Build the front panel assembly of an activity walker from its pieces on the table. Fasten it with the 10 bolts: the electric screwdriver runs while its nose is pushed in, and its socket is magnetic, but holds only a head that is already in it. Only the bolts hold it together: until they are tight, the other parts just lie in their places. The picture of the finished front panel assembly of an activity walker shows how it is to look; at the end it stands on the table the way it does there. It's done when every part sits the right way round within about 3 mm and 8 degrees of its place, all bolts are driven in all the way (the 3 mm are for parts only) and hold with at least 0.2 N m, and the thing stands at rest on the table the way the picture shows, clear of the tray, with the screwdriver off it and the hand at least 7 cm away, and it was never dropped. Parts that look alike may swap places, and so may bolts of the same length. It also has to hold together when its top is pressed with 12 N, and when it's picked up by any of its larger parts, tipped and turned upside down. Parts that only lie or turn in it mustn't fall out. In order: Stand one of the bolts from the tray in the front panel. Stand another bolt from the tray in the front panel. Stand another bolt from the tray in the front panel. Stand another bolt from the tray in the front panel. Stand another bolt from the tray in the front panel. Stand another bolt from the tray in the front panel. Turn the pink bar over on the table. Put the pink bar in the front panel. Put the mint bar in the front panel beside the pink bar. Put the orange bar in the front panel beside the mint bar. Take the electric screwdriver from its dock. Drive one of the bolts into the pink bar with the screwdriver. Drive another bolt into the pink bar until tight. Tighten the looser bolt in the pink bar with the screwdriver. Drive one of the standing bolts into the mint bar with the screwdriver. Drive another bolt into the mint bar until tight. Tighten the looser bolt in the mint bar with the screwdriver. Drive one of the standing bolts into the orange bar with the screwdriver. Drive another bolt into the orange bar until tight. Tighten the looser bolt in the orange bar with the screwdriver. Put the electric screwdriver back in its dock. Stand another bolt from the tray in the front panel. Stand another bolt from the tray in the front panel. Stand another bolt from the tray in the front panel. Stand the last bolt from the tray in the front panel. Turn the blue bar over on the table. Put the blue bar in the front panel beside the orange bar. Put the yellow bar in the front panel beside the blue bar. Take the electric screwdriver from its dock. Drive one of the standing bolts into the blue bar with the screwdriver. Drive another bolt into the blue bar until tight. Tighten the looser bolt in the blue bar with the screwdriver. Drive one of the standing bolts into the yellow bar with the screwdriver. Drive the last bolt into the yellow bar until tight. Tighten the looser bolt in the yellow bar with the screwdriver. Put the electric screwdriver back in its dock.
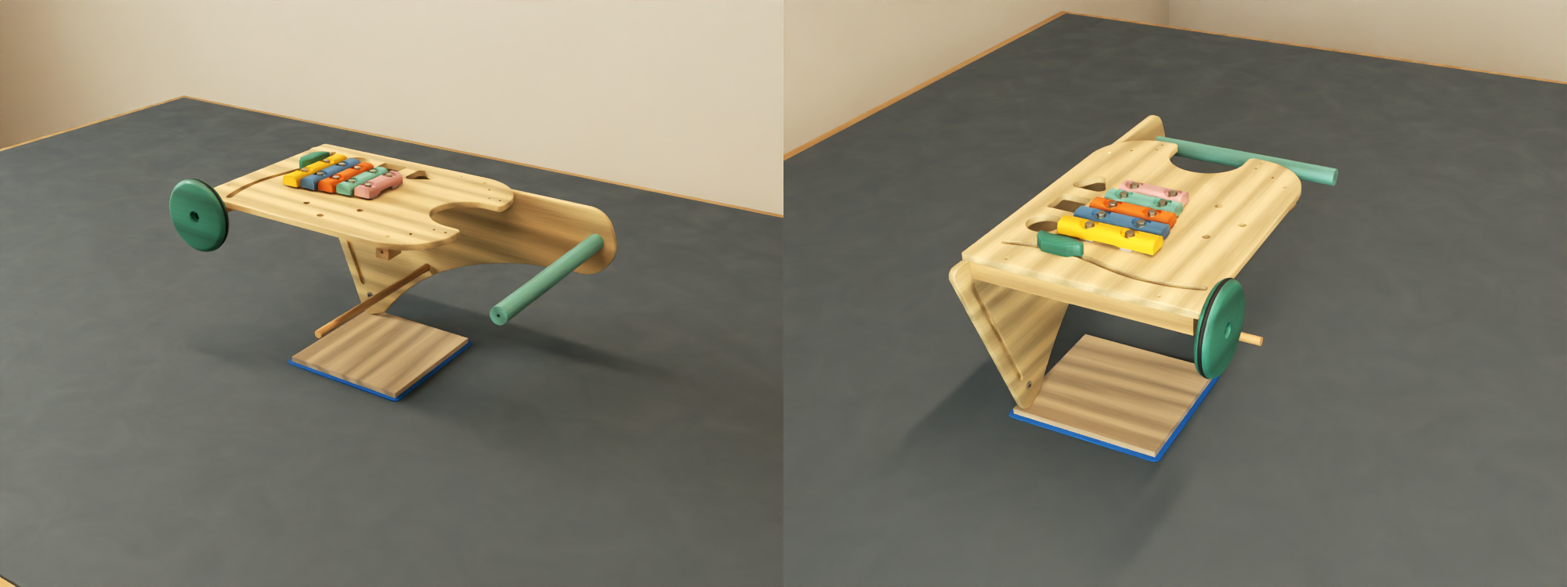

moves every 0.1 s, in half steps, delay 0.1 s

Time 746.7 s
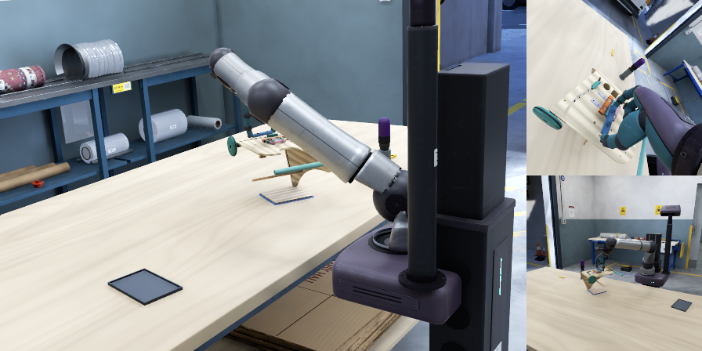C516 R499602717500600499586501551041t516509624i515585625m507545563r490543556l478542551e506564615

R528512553500520500500
R515512531500512500500
R508508516
hold
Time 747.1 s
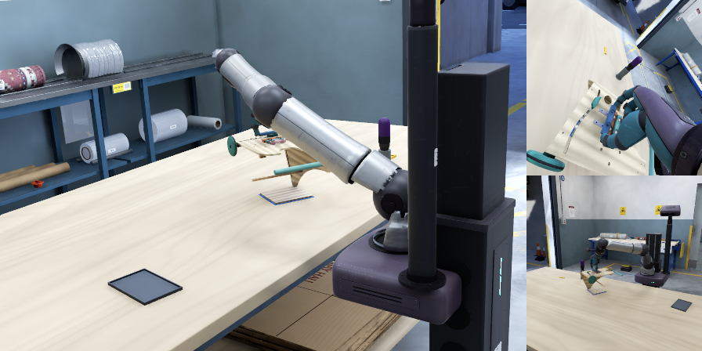C516 R504605726500600499592501540041t516509624i515585625m507545563r490543556l478542551e508570630

hold
R502500499
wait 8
Rt499505500
hold
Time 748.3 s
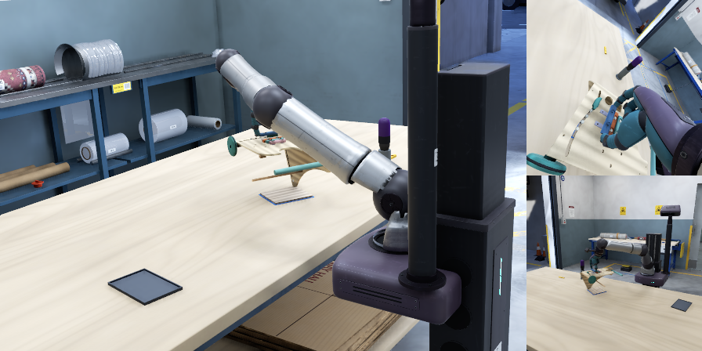C516 R504605726500600499592501540041t516509624i515585625m507545563r490543556l478542551e508570631

R502502499
R502508496e492508496
R502512496t501505500
R502510496500498500500
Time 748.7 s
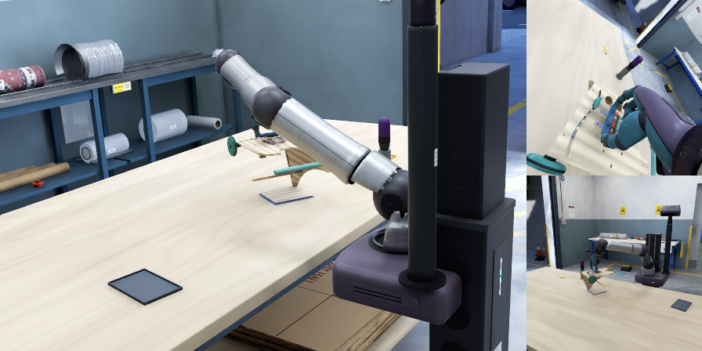C516 R504606726500600499592501540041t515509624i515585625m507545563r490543556l478542551e508571630

R503508498
R504506499t501505499
R503504501
R503504501
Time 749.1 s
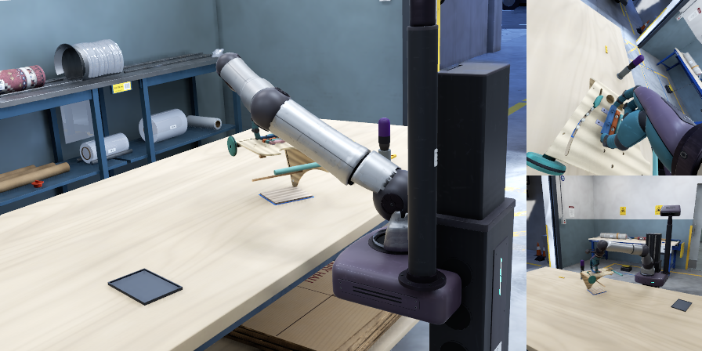C516 R504607726500600499591501541041t516509624i515585625m507545563r490543556l478542551e507571629

R503504501t500504500
R502506499
R502506499
R502506499t500505500
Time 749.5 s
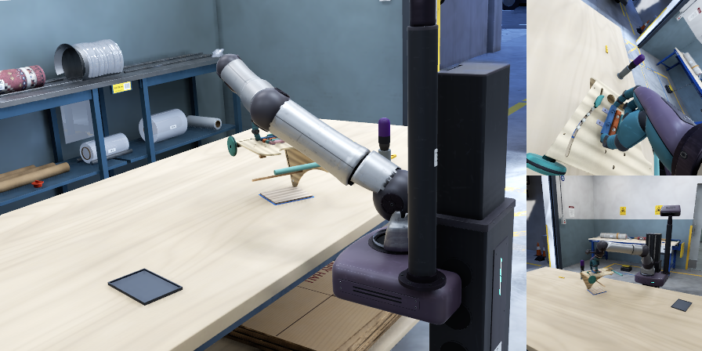C516 R504609726500600499591501541041t516509624i515585625m507545563r490543556l478542551e507571629

R502506499
hold
hold
R502500499
